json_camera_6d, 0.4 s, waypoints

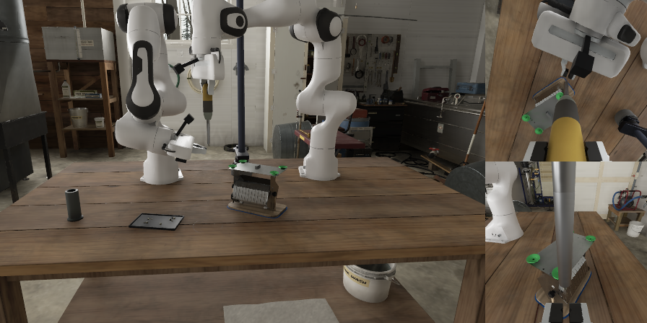R -133 -38 1116, 97 21 15, 9 27 -96, 6. L -112 -228 1066, -1 96 27, -46 -24 86, 32. Camera 473, 1 -96 -27
{"right": {"position": [-0.133, -0.038, 1.116], "rotation": [0.244, -0.939, -0.241, 0.089, 0.269, -0.959], "gripper": 0.006}, "left": {"position": [-0.112, -0.228, 1.066], "rotation": [-0.890, 0.115, -0.441, -0.455, -0.241, 0.857], "gripper": 0.032}}

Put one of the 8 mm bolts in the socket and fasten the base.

{"right": {"position": [-0.175, -0.022, 1.111], "rotation": [0.289, -0.945, -0.154, 0.331, 0.249, -0.910], "gripper": 0.008}, "left": {"position": [-0.038, -0.221, 1.064], "rotation": [-0.890, 0.115, -0.441, -0.455, -0.241, 0.857], "gripper": 0.001}}
